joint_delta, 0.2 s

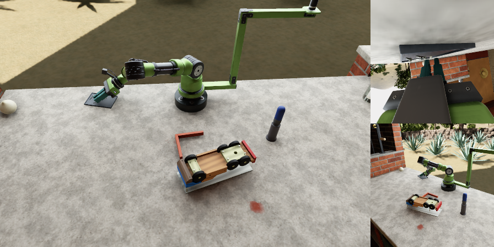R joints 51 68 -61 127 -2 -96 -97, -24 -485 788, 26 -83 -50, 96 30 0, 12. Camera 1060 -115 1685, -70 6 -71, 7 100 1

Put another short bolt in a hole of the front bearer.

R503508509494510503496500
